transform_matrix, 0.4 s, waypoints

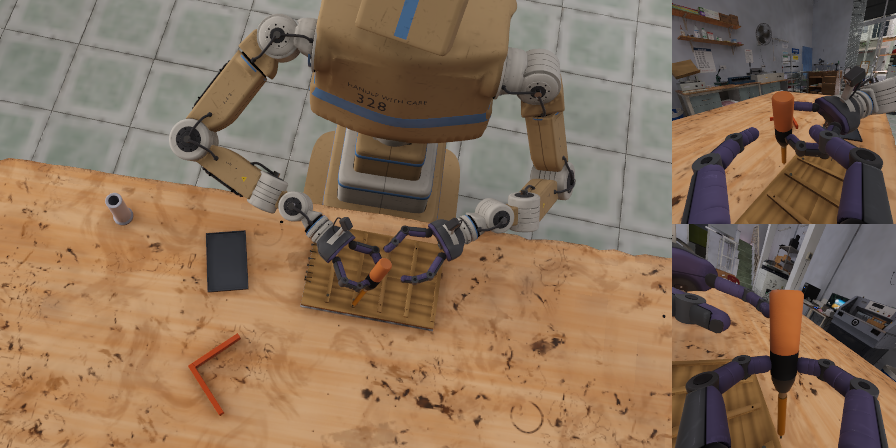R 494 4 172, 55 83 -13, 81 -48 34, 23, tips 0 -20 130, 0 20 130. L 455 47 202, 59 -81 -4, -81 -59 -1, 58, tips 0 38 146, 0 -37 146. Base. Camera 995 -35 1742, -37 -4 -93, -16 99 2
right matrix: -0.218 0.806 0.550 0.494 0.290 -0.484 0.825 0.004 0.932 0.340 -0.128 0.172; gripper: 0.023; thumb: 0.000 -0.020 0.130; index: 0.000 0.020 0.130
left matrix: 0.020 -0.810 0.586 0.455 -0.038 -0.586 -0.809 0.047 0.999 -0.006 -0.042 0.202; gripper: 0.058; thumb: 0.000 0.038 0.146; index: 0.000 -0.037 0.146
base: 0.000 0.000 0.000

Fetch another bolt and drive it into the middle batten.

right matrix: -0.011 0.784 0.620 0.505 0.038 -0.619 0.784 0.030 0.999 0.032 -0.023 0.173; gripper: 0.009; thumb: 0.000 -0.006 0.122; index: 0.000 -0.001 0.117
left matrix: 0.001 -0.800 0.599 0.471 -0.001 -0.599 -0.800 0.066 1.000 0.000 -0.001 0.213; index: 0.000 -0.036 0.147
